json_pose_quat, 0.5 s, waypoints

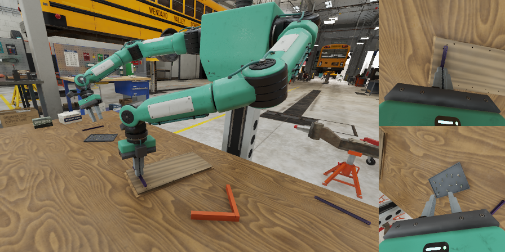R 510 -569 867, -7 44 -90, 49 -77 -41, 33. L 597 -61 805, 1 0 -100, -96 29 0, 3. Base. Camera 883 384 1155, -74 -59 -33, -64 77 4
{"right": {"position": [0.510, -0.569, 0.867], "rotation": [0.227, -0.939, -0.255, -0.024], "gripper": 0.033}, "left": {"position": [0.597, -0.061, 0.805], "rotation": [0.003, -0.597, 0.802, 0.000], "gripper": 0.003}, "base": [0.000, 0.000, 0.000]}

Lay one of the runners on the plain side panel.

{"right": {"position": [0.488, -0.686, 0.848], "rotation": [0.046, -0.998, -0.046, 0.001], "gripper": 0.040}, "left": {"position": [0.597, -0.061, 0.803], "rotation": [0.003, -0.597, 0.802, -0.001], "gripper": 0.000}}
